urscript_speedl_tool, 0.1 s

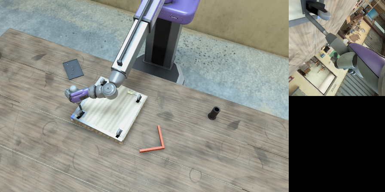R -337 911 603, -79 5 61, -59 19 -78, 0, tips 35 65 102, 19 32 74, 6 29 74, -8 26 69, -20 27 70. Base. Camera 1107, 5 85 53, 100 -5 0

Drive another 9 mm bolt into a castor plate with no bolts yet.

speedl(in_tool([0.000, 0.000, 0.000, -0.04, -0.04, -0.01]), a=5)
rq_move(254)
set_thumb([0.000, 0.000, 0.000])
set_index([0.000, 0.000, 0.000])
set_middle([0.000, 0.000, 0.000])
set_ring([0.000, 0.000, 0.000])
set_little([0.000, 0.000, 0.000])
set_base([0.000, 0.000, 0.00])
